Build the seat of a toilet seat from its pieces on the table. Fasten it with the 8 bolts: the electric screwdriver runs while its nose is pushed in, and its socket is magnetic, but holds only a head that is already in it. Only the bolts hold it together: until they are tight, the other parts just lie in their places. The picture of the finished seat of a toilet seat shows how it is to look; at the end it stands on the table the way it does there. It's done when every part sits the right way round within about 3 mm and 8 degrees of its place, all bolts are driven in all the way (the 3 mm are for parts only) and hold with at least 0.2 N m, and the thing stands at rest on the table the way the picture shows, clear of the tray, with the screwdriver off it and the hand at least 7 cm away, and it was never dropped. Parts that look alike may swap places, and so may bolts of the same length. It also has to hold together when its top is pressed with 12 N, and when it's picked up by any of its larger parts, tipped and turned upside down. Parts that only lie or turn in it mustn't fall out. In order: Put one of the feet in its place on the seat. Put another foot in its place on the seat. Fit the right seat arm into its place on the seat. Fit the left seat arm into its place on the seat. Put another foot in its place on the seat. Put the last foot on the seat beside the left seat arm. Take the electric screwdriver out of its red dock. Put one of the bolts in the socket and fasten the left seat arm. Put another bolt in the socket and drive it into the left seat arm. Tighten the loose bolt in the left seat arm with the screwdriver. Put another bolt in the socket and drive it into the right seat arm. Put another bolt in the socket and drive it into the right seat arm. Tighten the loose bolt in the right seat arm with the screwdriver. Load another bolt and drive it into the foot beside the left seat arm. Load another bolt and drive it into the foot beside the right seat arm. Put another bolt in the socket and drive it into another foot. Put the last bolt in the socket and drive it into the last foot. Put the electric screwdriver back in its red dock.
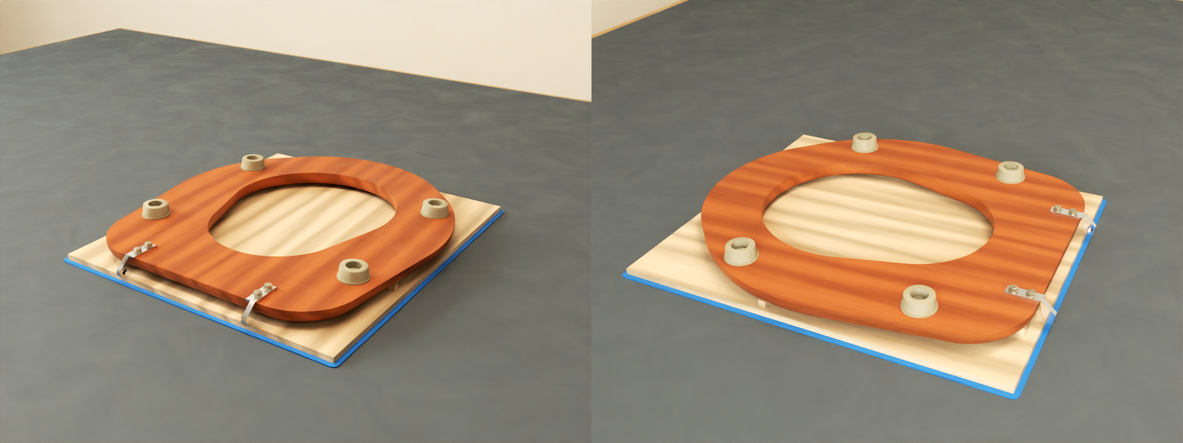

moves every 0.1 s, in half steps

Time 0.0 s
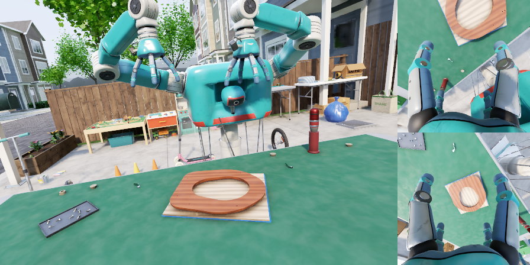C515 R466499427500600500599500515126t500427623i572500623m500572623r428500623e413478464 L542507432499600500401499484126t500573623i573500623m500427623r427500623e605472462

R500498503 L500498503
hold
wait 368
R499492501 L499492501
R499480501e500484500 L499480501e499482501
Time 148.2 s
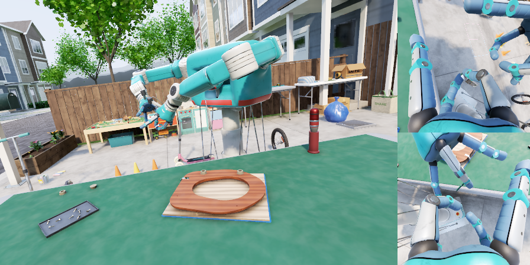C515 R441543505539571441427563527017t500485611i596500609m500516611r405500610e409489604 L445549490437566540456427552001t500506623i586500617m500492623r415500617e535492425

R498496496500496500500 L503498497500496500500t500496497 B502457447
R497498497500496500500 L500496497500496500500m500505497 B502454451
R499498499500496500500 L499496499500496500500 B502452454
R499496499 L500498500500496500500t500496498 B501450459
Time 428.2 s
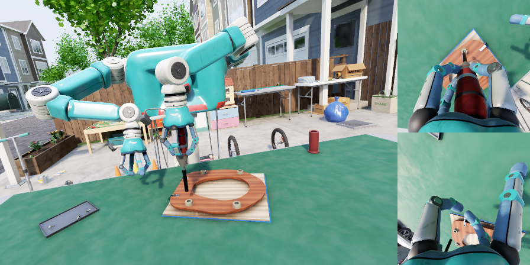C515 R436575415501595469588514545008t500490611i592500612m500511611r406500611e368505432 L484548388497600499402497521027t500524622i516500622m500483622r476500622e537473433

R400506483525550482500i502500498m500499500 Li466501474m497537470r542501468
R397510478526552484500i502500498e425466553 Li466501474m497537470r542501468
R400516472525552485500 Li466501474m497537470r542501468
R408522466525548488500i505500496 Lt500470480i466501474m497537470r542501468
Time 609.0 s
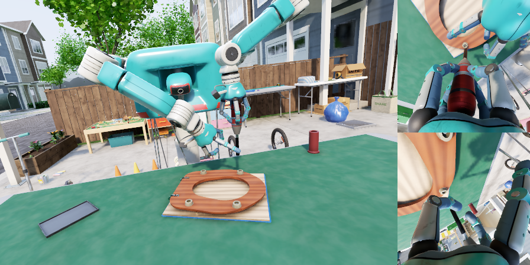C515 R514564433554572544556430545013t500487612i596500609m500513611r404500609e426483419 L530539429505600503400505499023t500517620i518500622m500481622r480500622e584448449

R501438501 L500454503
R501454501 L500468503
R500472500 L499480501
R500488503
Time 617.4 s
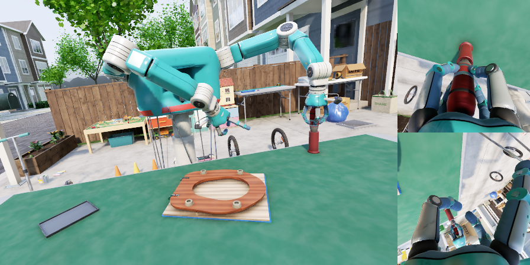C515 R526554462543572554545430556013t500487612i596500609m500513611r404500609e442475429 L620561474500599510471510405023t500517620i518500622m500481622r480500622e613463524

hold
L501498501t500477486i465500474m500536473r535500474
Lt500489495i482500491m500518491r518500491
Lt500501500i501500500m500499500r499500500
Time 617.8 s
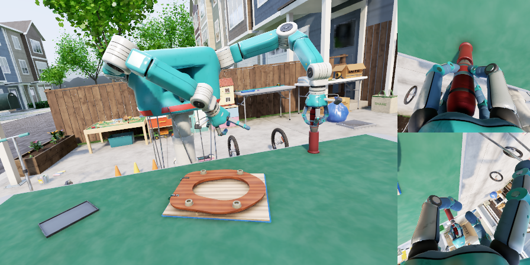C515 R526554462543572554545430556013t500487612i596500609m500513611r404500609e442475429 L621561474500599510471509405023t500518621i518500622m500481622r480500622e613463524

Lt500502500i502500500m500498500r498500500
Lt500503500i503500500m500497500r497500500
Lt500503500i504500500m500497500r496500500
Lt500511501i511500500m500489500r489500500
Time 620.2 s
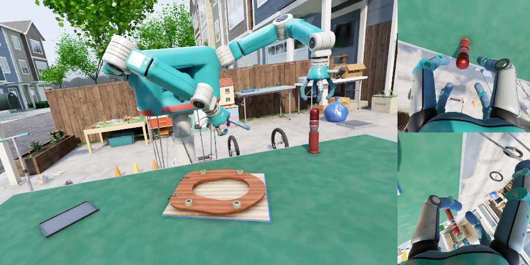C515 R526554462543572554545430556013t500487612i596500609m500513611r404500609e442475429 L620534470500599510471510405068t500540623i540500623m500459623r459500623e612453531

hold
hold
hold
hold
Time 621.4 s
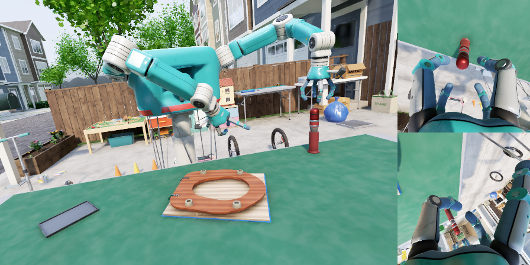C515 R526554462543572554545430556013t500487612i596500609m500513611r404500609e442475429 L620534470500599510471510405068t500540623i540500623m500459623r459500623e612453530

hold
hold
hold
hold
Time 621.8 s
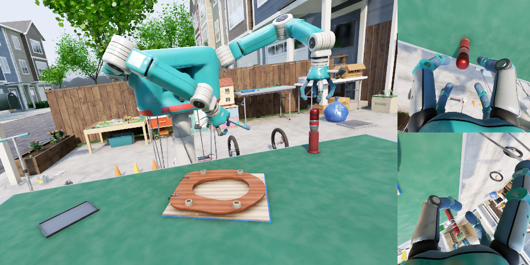C515 R526554462543572554545430556013t500487612i596500609m500513611r404500609e442475429 L620534470500599510471510405068t500540623i540500623m500459623r459500623e612453530

hold
hold
hold
hold
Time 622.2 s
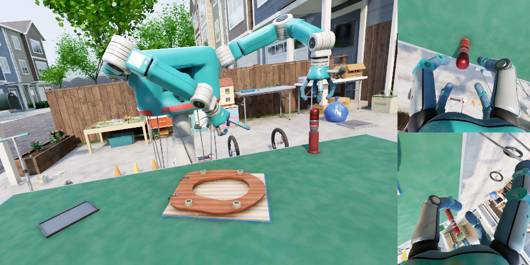C515 R526554462543572554545430556013t500487612i596500609m500513611r404500609e442475429 L620534470500599510471510405068t500540623i540500623m500459623r459500623e612453530

hold
hold
hold
hold
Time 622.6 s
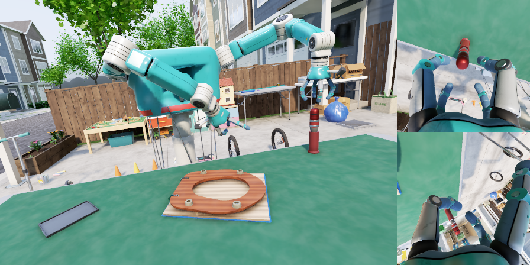C515 R526554462543572554545430556013t500487612i596500609m500513611r404500609e442475429 L620534470500599510471510405068t500540623i540500623m500459623r459500623e612453530

hold
hold
hold
hold
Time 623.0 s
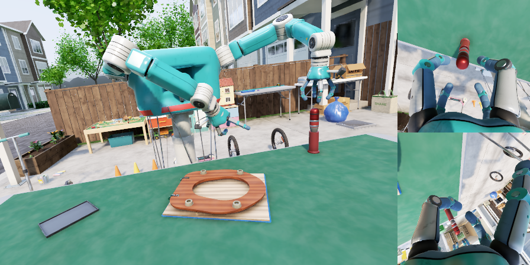C515 R526554462543572554545430556013t500487612i596500609m500513611r404500609e442475429 L620534470500599510471510405068t500540623i540500623m500459623r459500623e612453530

hold
hold
hold
hold
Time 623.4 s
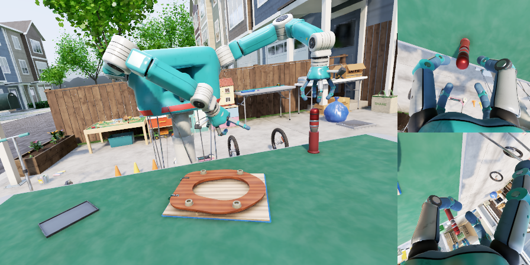C515 R526554462543572554545430556013t500487612i596500609m500513611r404500609e442475429 L620534470500599510471510405068t500540623i540500623m500459623r459500623e612453530

hold
hold
hold
hold
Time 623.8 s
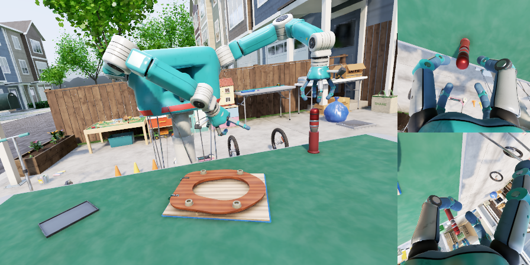C515 R526554462543572554545430556013t500487612i596500609m500513611r404500609e442475429 L620534470500599510471510405068t500540623i540500623m500459623r459500623e612453530

hold
hold
hold
hold
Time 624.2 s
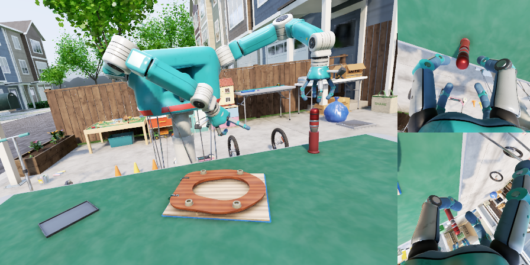C515 R526554462543572554545430556013t500487612i596500609m500513611r404500609e442475429 L620534470500599510471510405068t500540623i540500623m500459623r459500623e612453530

hold
hold
hold
hold
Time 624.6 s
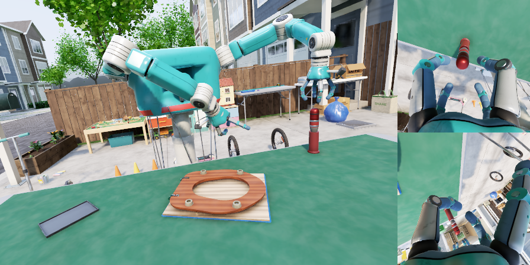C515 R526554462543572554545430556013t500487612i596500609m500513611r404500609e442475429 L620534470500599510471510405068t500540623i540500623m500459623r459500623e612453530

hold
hold
hold
hold
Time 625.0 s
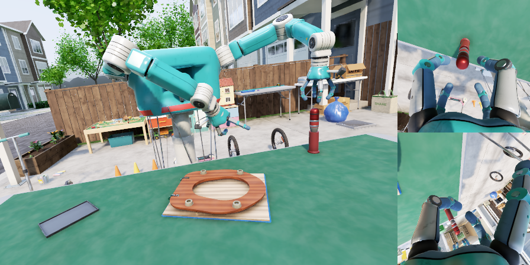C515 R526554462543572554545430556013t500487612i596500609m500513611r404500609e442475429 L620534470500599510471510405068t500540623i540500623m500459623r459500623e612453530

hold
hold
hold
hold
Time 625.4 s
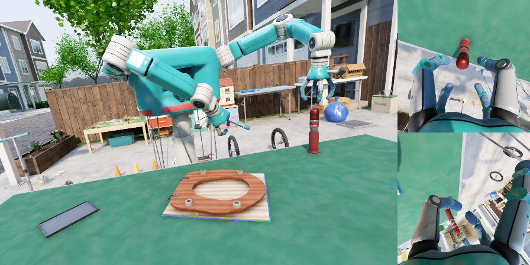C515 R526554462543572554545430556013t500487612i596500609m500513611r404500609e442475429 L620534470500599510471510405068t500540623i540500623m500459623r459500623e612453530

hold
hold
hold
hold
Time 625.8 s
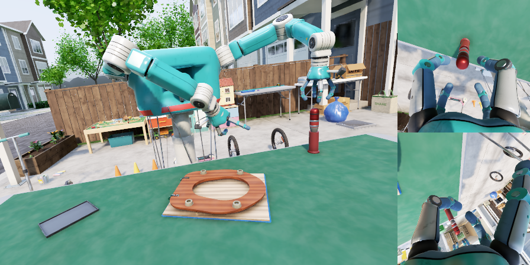C515 R526554462543572554545430556013t500487612i596500609m500513611r404500609e442475429 L620534470500599510471510405068t500540623i540500623m500459623r459500623e612453530

hold
hold
hold
hold
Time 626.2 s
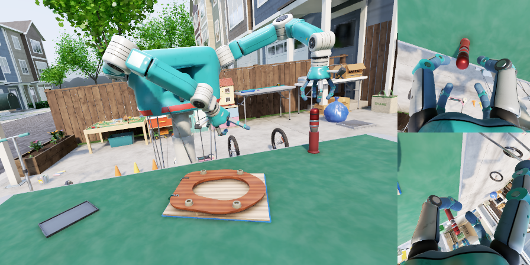C515 R526554462543572554545430556013t500487612i596500609m500513611r404500609e442475429 L620534470500599510471510405068t500540623i540500623m500459623r459500623e612453530

done
